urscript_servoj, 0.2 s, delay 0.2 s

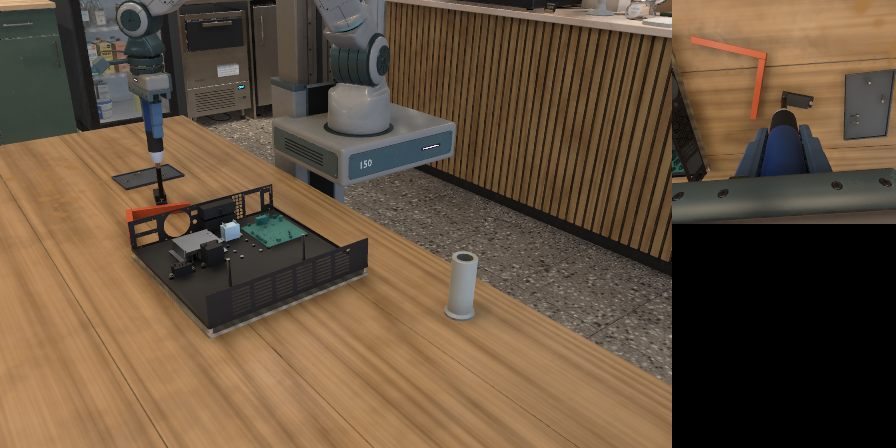R joints 65 35 -53 112 36 52 -48, -70 -445 931, 0 -1 -100, -100 -1 0, 32. Torso joints 500. Base. Camera 1146 -868 1304, -72 54 -43, 59 80 0
servoj([1.1347, 0.6147, -0.9333, 1.9478, 0.6317, 0.9002, -0.8387])
rq_move(180)
set_torso([0.500])
set_base([0.000, 0.000, 0.0000])

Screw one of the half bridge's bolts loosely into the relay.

servoj([1.1328, 0.6131, -0.9340, 1.9498, 0.6317, 0.9005, -0.8377])
rq_move(254)
set_base([0.000, 0.000, 0.0003])
